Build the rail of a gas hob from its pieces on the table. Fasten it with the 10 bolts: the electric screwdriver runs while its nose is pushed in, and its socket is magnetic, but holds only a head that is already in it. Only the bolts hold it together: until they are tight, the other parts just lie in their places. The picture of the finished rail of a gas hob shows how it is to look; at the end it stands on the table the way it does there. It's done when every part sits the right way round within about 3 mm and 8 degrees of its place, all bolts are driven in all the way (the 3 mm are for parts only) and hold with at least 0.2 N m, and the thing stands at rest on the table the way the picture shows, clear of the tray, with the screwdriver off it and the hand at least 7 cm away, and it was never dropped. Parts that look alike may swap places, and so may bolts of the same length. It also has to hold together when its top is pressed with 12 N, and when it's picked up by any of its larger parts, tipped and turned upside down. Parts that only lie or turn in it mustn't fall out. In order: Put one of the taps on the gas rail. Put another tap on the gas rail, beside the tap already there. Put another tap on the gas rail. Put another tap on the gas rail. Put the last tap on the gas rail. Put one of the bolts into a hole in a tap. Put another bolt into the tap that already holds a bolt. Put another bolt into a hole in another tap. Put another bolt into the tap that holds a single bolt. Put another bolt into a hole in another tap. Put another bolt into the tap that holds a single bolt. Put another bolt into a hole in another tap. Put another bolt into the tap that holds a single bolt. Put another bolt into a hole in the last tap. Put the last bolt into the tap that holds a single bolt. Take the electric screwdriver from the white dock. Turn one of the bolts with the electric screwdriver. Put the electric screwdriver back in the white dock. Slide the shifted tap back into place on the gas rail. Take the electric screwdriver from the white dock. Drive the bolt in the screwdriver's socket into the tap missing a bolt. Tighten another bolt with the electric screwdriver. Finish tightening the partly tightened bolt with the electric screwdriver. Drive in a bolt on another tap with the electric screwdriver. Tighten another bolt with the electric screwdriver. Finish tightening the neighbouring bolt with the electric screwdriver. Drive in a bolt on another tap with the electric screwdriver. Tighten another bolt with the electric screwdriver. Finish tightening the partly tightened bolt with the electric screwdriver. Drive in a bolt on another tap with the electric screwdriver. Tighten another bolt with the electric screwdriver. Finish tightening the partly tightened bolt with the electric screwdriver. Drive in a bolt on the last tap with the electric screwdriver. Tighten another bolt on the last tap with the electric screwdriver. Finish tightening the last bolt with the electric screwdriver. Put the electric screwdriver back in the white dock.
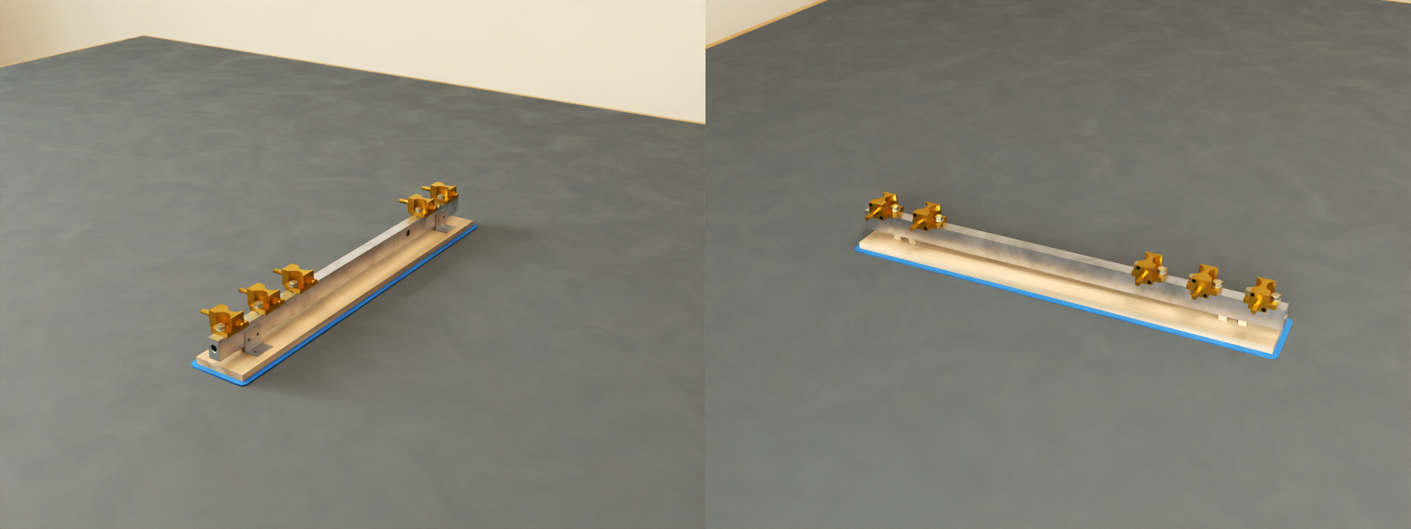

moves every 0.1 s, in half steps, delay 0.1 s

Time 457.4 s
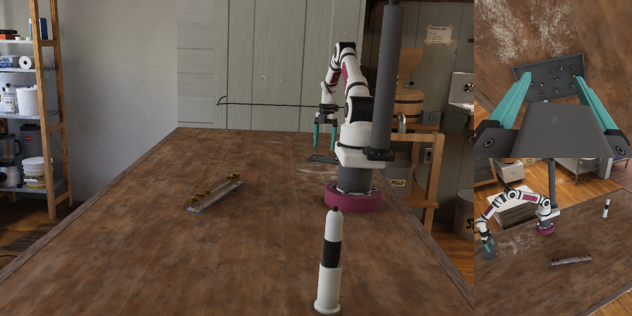C515 R594605695499600500426500567070

hold
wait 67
R503490500500508500460
R506476500500520500460
R510472501500538500460
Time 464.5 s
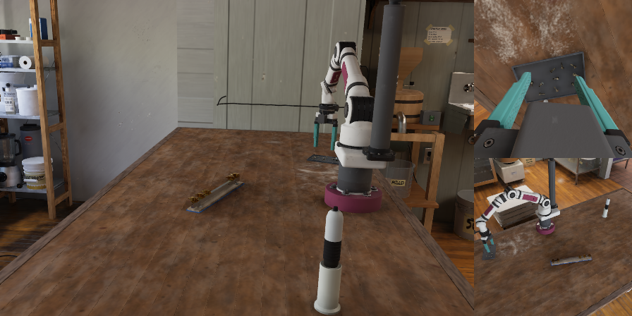C515 R594604695499600500427499568070

R513480501500558500460
R513490501500572500471
R513496501500576500500
R511500503500576500500
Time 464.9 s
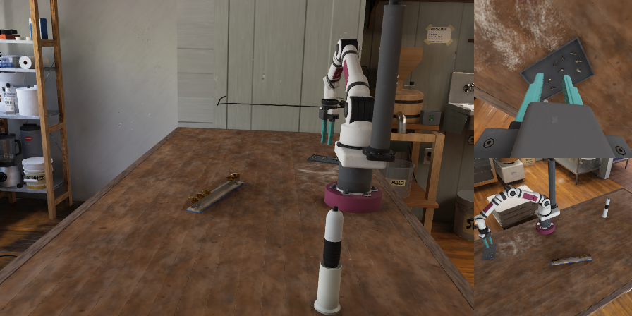C515 R597600695500600501458499591030

R511502503500576500500
R513504501500576500500
R513504501499576501500
R513506501499576501500
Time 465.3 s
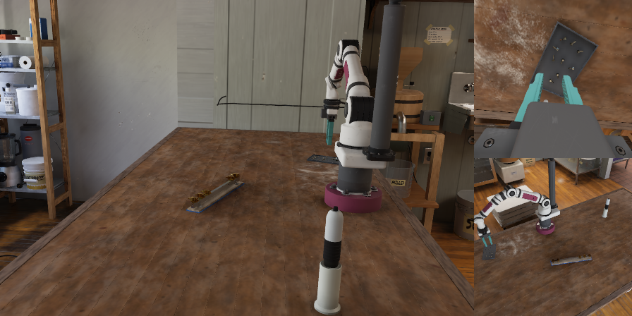C515 R599600696500600501512499599029

R513506501500576500500
R513508501500576500500
R513510501500576500500
R513512501500576500500
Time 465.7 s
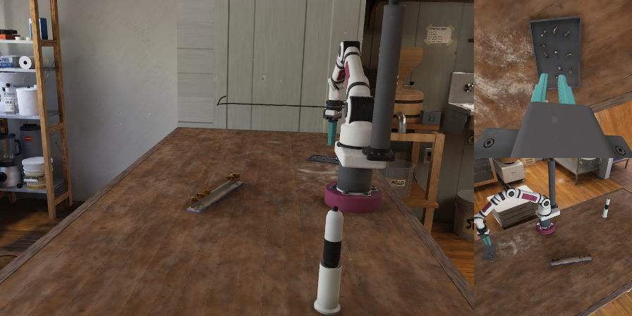C515 R602601696500600500563500578016

R513510501500576500500
R514510500500576500500
R513512501500576500500
R513514501500576500500
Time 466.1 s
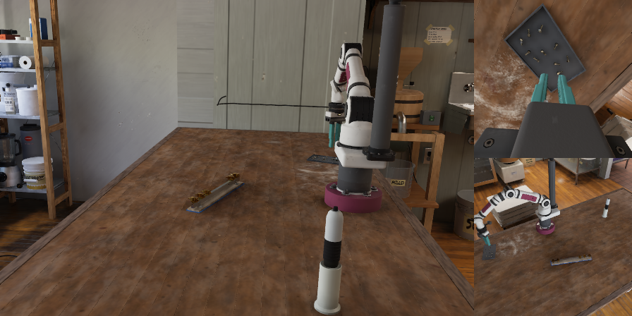C515 R606603697500600500595500533016

R513514501500574500500
R511516500500576500500
R511520500500576500500
R513524501500576500500
